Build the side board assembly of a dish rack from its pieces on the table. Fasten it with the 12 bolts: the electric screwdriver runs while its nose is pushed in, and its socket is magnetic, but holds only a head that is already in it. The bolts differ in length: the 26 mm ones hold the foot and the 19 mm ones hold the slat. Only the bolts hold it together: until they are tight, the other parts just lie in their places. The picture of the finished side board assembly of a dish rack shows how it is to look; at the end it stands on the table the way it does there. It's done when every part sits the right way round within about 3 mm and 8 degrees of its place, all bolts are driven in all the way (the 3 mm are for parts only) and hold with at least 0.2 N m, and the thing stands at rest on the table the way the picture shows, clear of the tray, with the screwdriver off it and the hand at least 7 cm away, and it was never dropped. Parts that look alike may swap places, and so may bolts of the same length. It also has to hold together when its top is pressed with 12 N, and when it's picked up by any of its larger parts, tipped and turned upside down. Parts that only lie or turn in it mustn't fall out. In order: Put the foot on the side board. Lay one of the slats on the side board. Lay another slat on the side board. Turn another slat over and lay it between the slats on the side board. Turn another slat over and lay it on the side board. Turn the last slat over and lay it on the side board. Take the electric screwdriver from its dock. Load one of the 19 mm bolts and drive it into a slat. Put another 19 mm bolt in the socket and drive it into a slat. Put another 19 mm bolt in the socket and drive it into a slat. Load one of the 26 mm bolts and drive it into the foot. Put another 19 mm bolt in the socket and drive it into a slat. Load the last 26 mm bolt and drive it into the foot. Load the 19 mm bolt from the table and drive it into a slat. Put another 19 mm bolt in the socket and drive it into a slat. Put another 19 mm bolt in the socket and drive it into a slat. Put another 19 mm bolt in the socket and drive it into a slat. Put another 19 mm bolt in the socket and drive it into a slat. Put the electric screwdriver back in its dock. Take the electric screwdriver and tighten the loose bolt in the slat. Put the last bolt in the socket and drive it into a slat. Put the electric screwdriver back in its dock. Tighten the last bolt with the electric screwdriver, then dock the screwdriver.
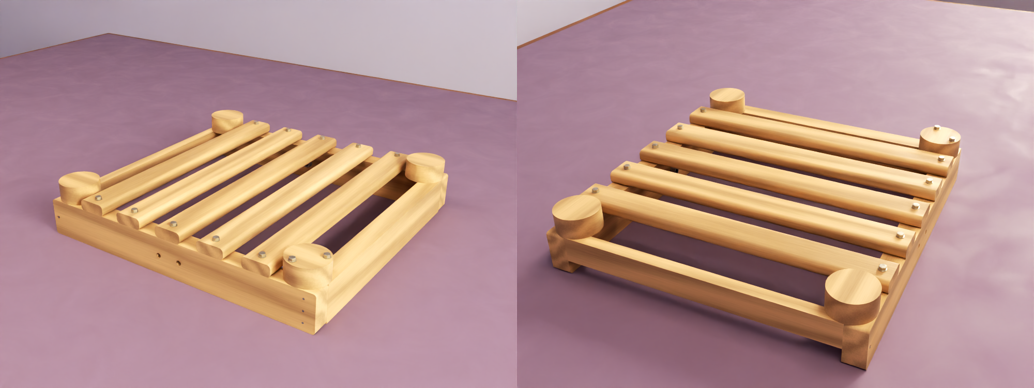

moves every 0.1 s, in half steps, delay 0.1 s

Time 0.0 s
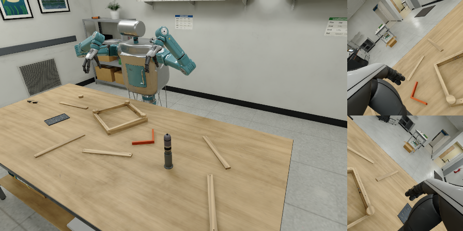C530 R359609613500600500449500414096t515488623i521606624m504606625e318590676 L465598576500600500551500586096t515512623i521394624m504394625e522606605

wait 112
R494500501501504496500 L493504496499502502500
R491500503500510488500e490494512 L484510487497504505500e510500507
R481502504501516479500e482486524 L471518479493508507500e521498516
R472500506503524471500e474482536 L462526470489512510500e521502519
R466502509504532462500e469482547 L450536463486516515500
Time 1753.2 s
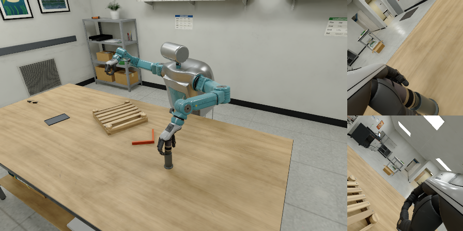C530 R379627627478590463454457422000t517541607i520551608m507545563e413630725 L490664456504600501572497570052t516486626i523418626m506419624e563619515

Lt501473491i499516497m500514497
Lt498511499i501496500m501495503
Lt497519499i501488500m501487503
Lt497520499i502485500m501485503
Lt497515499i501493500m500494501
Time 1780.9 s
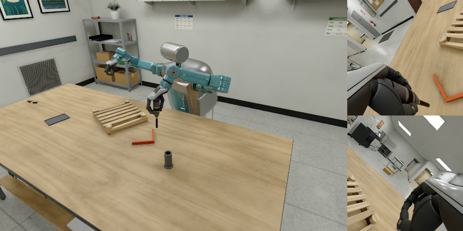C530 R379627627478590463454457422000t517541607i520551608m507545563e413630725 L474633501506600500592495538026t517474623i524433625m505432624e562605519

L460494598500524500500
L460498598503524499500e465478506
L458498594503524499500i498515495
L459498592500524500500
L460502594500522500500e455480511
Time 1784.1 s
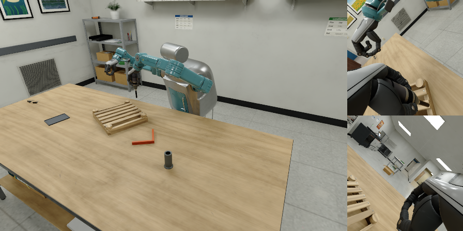C530 R379627627478590463454457422000t517541607i520551608m507545563e413630725 L429637609506600496586493449026t517473623i524433625m505432624e500593549

B512468500
B514462500
B512466500
B507478500
hold
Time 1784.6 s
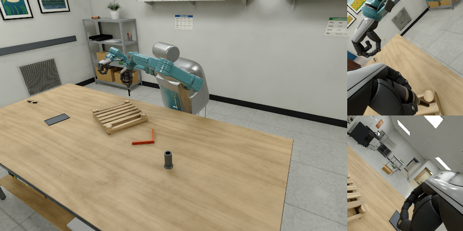C530 R363627636478590463454457422000t517541607i520551608m507545563e399630734 L413638619506600496586493449026t517473623i524433625m505432624e486593558

hold
hold
hold
hold
hold
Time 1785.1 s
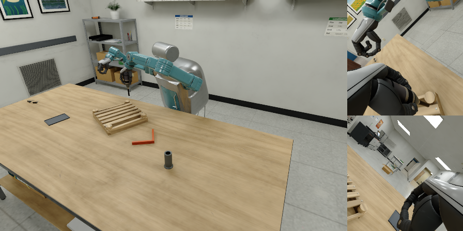C530 R363627637478590463454457422000t517541607i520551608m507545563e397630735 L413637619506600496586493449026t517473623i524433625m505432624e484593559

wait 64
Lt501470489
hold
hold
Lm500515493
hold
hold
hold
hold
hold
hold
hold
hold
hold
hold
hold
hold
hold
hold
hold
hold
hold
hold
hold
hold
hold
hold
hold
hold
hold
hold
hold
hold
hold
hold
hold
hold
L500502500
L501510503
L501518503498500499500
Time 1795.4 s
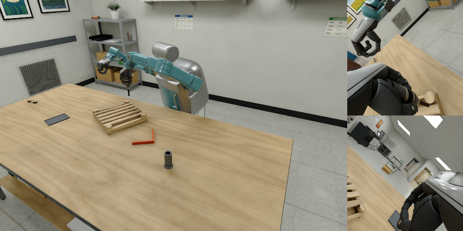C530 R363627637478590463454457422000t517541607i520551608m507545563e397630735 L413638619506600496586493449026t517473623i524433625m505432624e484593559

L501526503497500498500
L499532502497500498500
L501534503497500498500
L501532503
L502526501498500499500
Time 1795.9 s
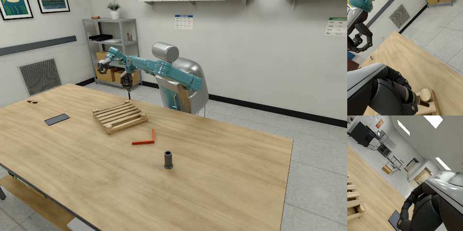C530 R363627637478590463454457422000t517541607i520551608m507545563e397630735 L414646620508599494586490450026t517473623i524433625m505432624e482595559

L502520501
L500514500
L500508500
hold
hold
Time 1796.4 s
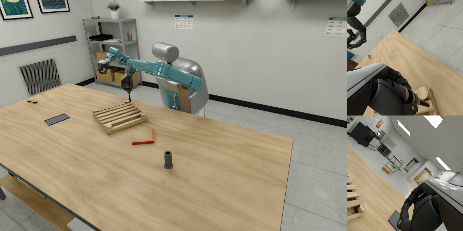C530 R363627637478590463454457422000t517541607i520551608m507545563e397630735 L414651620508599493586489450026t517473623i524433625m505432624e481597559

hold
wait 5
L499500502e501494503
Re500500500 L499504502
L499506502e499500502
hold
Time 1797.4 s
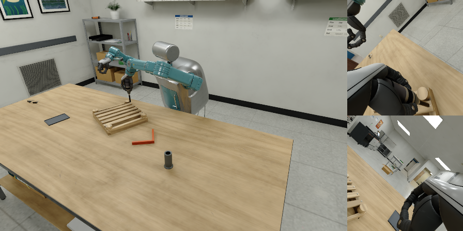C530 R363627637478590463454457422000t517541607i520551608m507545563e397629735 L414652620508599493586490450026t517473623i524433625m505432624e481597559

L500498500
L504500501
hold
L500500500
L499498504
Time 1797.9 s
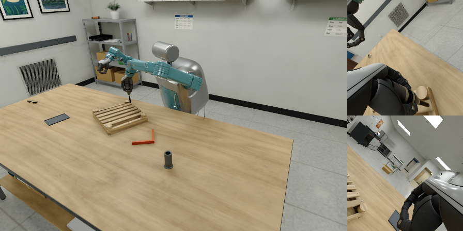C530 R363627636478590463454457422000t517541607i520551608m507545563e397630735 L414652620508599493586489450026t517473623i524433625m505432624e481597559

L498498503
hold
L498500499
L499500497
L501500498
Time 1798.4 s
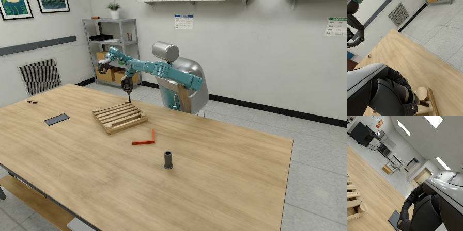C530 R363627637478590463454457422000t517541607i520551608m507545563e397630735 L413653620508599493586490450026t517473623i524433625m505432624e481597559

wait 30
L500502500
hold
L500510500
L499522502
L500526500i498516495
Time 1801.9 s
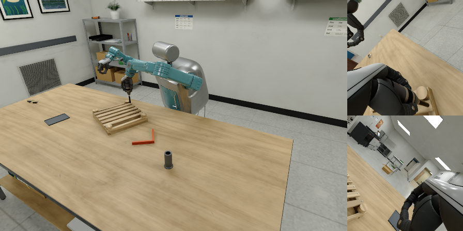C530 R363627637478590463454457422000t517541607i520551608m507545563e397630735 L413653620508599493586490450026t517473623i524433625m505432624e481597559

L501524498t501470488i498515495m500514494
Lt502468487i498514495m500513495
hold
Lt500468487
L500520500
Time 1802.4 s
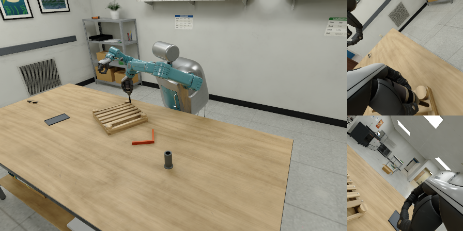C530 R363627637478590463454457422000t517541607i520551608m507545563e397630735 L413654620508599493586490450026t518474623i524433624m505432624e481598559

hold
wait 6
L500508500501496498500
L500492500501490498500
L500486500500496500500
L500488500500506500500t502469487
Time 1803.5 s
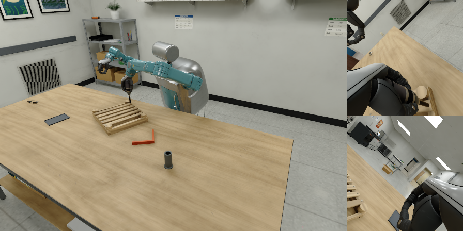C530 R363627637478590463454457422000t517541607i520551608m507545563e397630735 L413653620509599493588489453026t518473623i524432625m505432624e481597559

L498484499502506501500
L498482499502498501500e505490503
L500490500
L499496502t501470488
hold
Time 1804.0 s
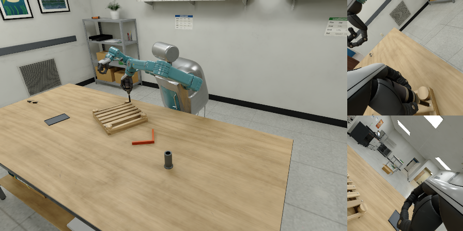C530 R363627637478590463454457422000t517541607i520551608m507545563e397630735 L413651620509599493587489452026t518473623i524432625m505432624e481596559

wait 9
Lm500514494
hold
hold
hold
Lm501514494
hold
hold
hold
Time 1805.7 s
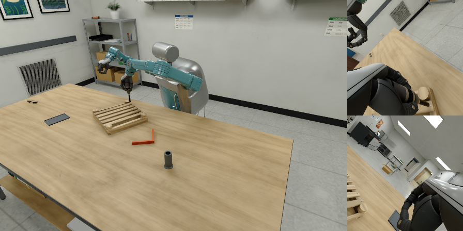C530 R363627637478590463454457422000t517541607i520551608m507545563e397630735 L413651620509599493587489452026t518473623i524432625m506432624e481596560

hold
hold
hold
hold
hold
hold
hold
hold
hold
hold
hold
hold
hold
hold
hold
hold
hold
hold
hold
hold
hold
hold
Lm500515493
Lt502470488
hold
hold
hold
Lt501470488
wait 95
Lm499515493
hold
hold
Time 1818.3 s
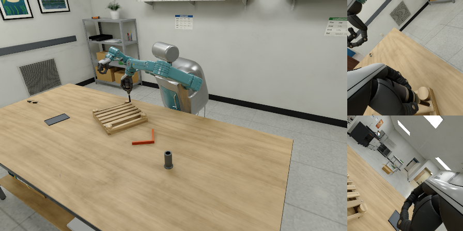C530 R363627637478590463454457422000t517541607i520551608m507545563e397630735 L413651620509599493587489452026t518473623i524432625m506432624e481596560

Lt500471489
hold
hold
hold
hold
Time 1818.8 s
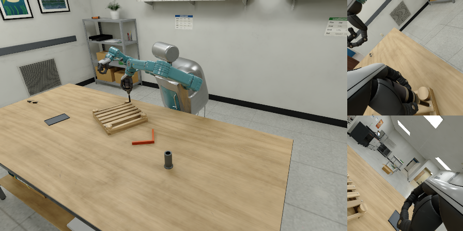C530 R363627637478590463454457422000t517541607i520551608m507545563e397630735 L413651620509599493587489452026t518473623i524432625m504432624e481596560

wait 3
L500496500
Rt501502498i500499498m500500502 L500492500
Rt501501499i500501500m500499507 L502484501
R499500502t500494500i498508500m499500508 L503474499
Rt500497501i499504501m499500506 L503466495
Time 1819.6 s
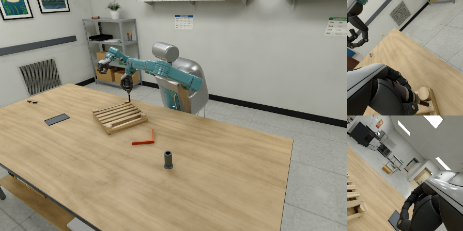C530 R363627637478590463454457422000t518541606i520551607m507544566e397630735 L413649620509599493587489452026t518473623i524432625m504432624e481596560

Rt500493500i499507500m500500505 L507460486500496500500
R500500500501498498500t500490500i499510500 L511458476500492500500
Rt499486501i498515500m500500502 L520460463500490500500e534478481
R501500498500500500500t499487500i498516500m500500501 L525464452500486500500
Rt498489501 L532468437499482502500
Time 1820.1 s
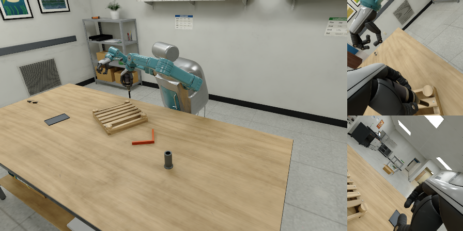C530 R362627637479591464455458421011t517528607i518566608m506544574e397630735 L416640615509599494589490456026t518473623i524432625m504432624e486592557

Rt498493500 L537476426499480502500
L540482414502478501500e568490454
Rt500499499 L540486409502474501500
L541488408500474500500
L544490407498474499500
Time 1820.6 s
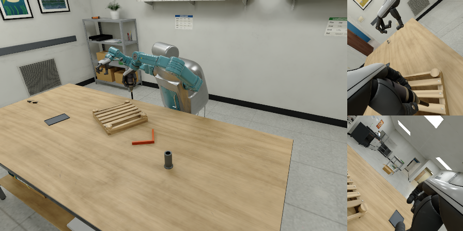C530 R363627637479591463454458422028t515517607i516576608m506544574e397631734 L425634595508600496596491474026t518473623i524432625m504432624e503589546

L545490405500474500500e573506464
L544488404500474500500
L544488404500476500500
L545492403500476500500
L544494404500474500500e557532471
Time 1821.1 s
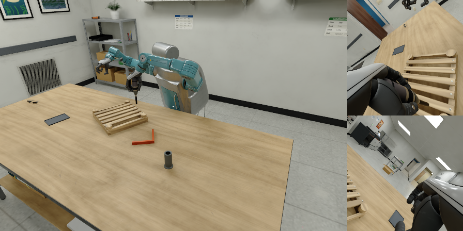C530 R363627637479591463454458422028t516518606i516576608m506544574e397630735 L437632569508600499600492497026t518473623i524432625m504432624e522592536

L544496407498474499500t500471488
L545496410498474499500
L544496407500474500500
L545494405500476500500e550520492
L545494405498476499500
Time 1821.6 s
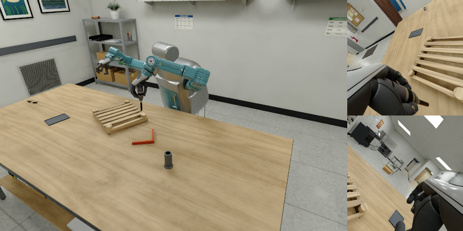C530 R363627637479591463454458422028t516518606i516576608m506544574e397630735 L449631544508600501597492521026t518473623i524432625m504432624e537600530

L544494407498474499500
L544494404500474500500e530530491
L544496404500474500500
L544496404499474497500
L542496406499474497500
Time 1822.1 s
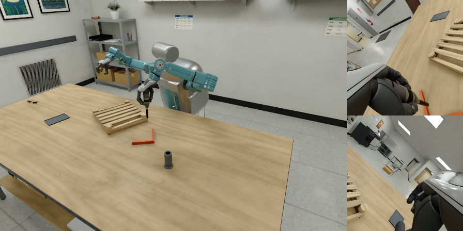C530 R363627637479591463454458422028t516518606i516576608m506544574e397631734 L461630518507600503590492543026t518473623i524432624m504432624e547607528

L541498408498476499500
L542500406498476499500e512504500
L542500406498474499500
L543500409500474500500
L543504409501474498500t500471489
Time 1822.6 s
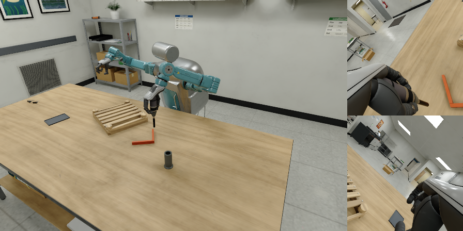C530 R363627637479591463454458422028t516518606i516576608m506544574e397630735 L472630493508600505577491563026t517473623i524432624m504432624e550609527

L543506409499474497500
L544508411498476499500e487496498
L540506416498478499500
L536502423498478499500
L528502435498482499500m501515493
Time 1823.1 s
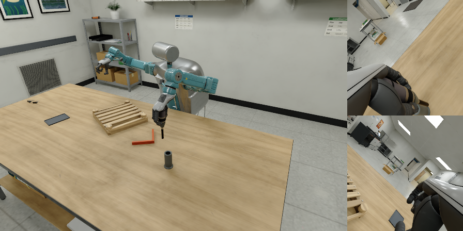C530 R363627637479591463454458422028t516518606i516576608m506544574e397630735 L484633469507599508561489578025t517473623i524432624m504432624e547610527

L521500449498486499500
L514498464498490499500
L508498477498494499500
L503498488
L501498496498498499500
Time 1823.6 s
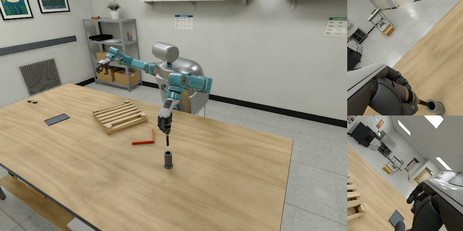C530 R363627637479591463454458422028t516518606i516576608m506544574e397630735 L490633457507599509551488585025t517473623i524432624m505432624e539609526

hold
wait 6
Li498516495
hold
hold
hold
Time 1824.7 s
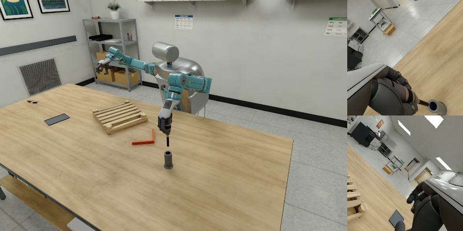C530 R363627637479591463454458422028t516518606i516576608m506544574e397630735 L490634456508599509550489586025t517473623i524432624m505432624e538609526

hold
Lt501471488
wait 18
Lt502471489
hold
hold
L499500502
L499506502
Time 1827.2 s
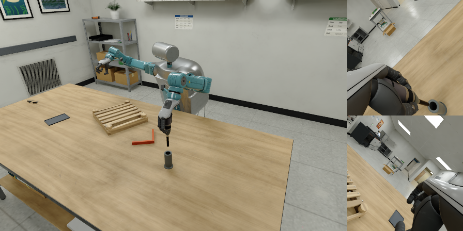C530 R363627637479591463454458422028t516518606i516576608m506544574e397630735 L490634456508599509550489586025t518473623i524432625m505432624e538609526

L500516500
L498530499502500501500t501471488
L497540501
L497546501502500501500
L500552500e517518497
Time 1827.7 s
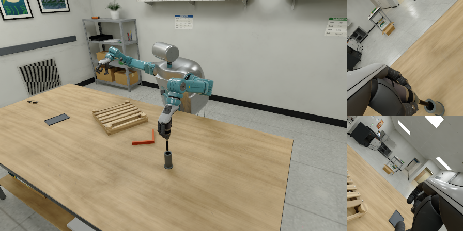C530 R363627637479591463454458422028t516518606i516576608m506544574e397630735 L489641456507599510550488586025t518473623i524432625m505432624e541612525

Re500500500 L498554499
L500554500
L501548503
L502548501
L498534499
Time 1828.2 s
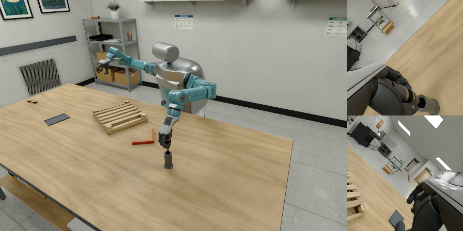C530 R363627637479591463454458422028t516518606i516576608m506544574e397630735 L489656456507599510550488586025t518472623i524432625m505432624e546617524

L503520499
L502514501
L500514500
L503510499
L504504501
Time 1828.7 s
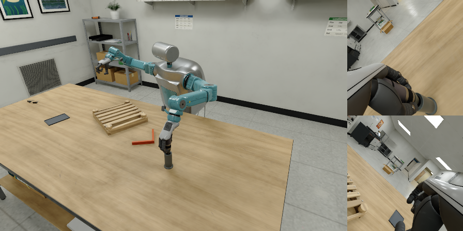C530 R363627637479591463454458422028t516518606i516576608m506544574e397630735 L489662456507599510550488586025t518472623i524432625m505432624e547620524

L501500503
L496502502
L497502498
L498502496
L500504500
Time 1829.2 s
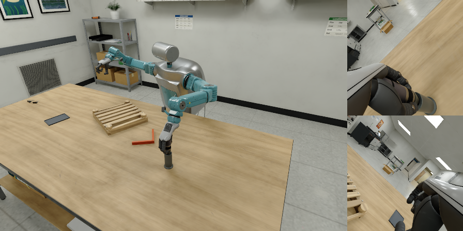C530 R363627637479591463454458422028t516518606i516576608m506544574e397630735 L489663456507599510550488586025t518473623i524432625m505432624e548620524

L502508501
L502506501
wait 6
Lt501472490m500514494
L500500500t500486496i499507498m500507497
Lt500501500i500499500m501500500
Lm500499500
